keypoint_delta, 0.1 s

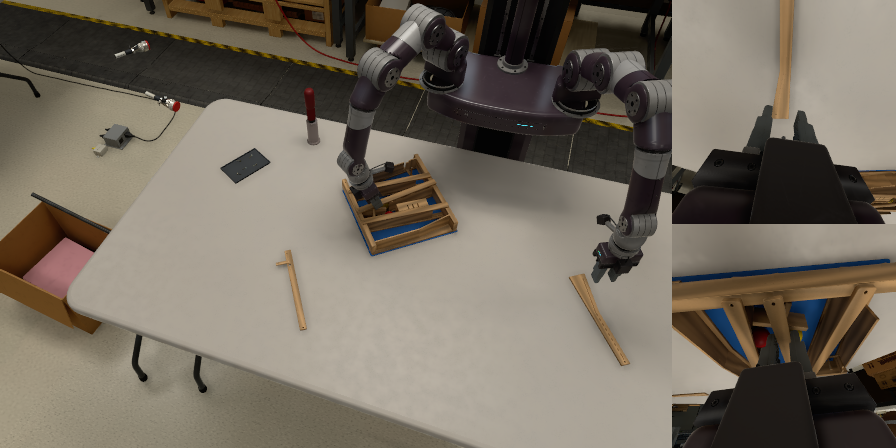R 71 1304 1116, 33 93 14, -41 0 91, 19. L 651 1237 784, 0 100 1, -100 0 -6, 33. Base. Camera 1372, -3 78 62, 100 4 0

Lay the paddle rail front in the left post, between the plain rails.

R500503500497500509504500491 B500500500
